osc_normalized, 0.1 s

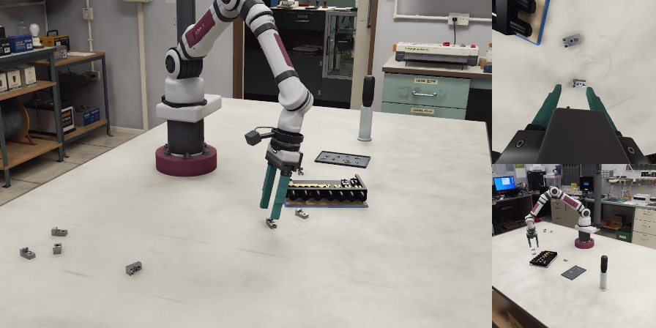R 331 -271 38, -16 -14 -98, 66 -75 0, 50. Camera 661 -1350 532, -32 89 -33, 94 34 1

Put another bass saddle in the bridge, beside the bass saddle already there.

[0.003, 0.002, -0.016, 0.000, 0.000, -0.007, -0.24]
